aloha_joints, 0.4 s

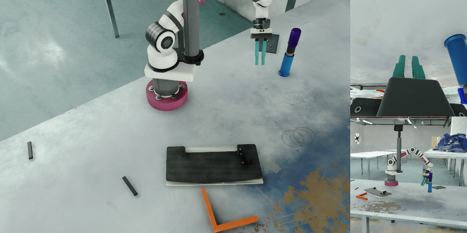R joints -135 54 83 -53 79 -55, -202 360 59, 54 11 -83, -11 99 6, 13. Camera 813 264 857, -63 -18 -76, -21 98 -6
[-2.358, 0.935, 1.450, -0.922, 1.380, -0.959, 0.17]

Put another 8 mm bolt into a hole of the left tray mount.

[-2.420, 1.053, 1.135, -0.868, 1.399, -1.373, 0.17]
